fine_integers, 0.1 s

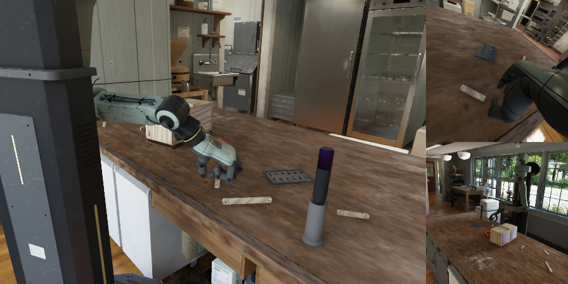R 174 -333 43, 23 7 -97, 29 -96 0, 15, tips 22 33 128, 23 80 131, 8 52 90, -13 48 79. Base. Camera -569 -557 425, 90 30 -32, 32 -95 2
17439,-33316,4318,-30536,-4598,-3691,1453,2242,3255,12837,2296,8003,13064,823,5233,8960,-1329,4833,7939,0,0,0

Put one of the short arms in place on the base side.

17188,-32860,4207,-30438,-4478,-3896,1433,2245,3248,12838,2343,8011,12979,823,5237,8974,-1327,4833,7950,1,1,0
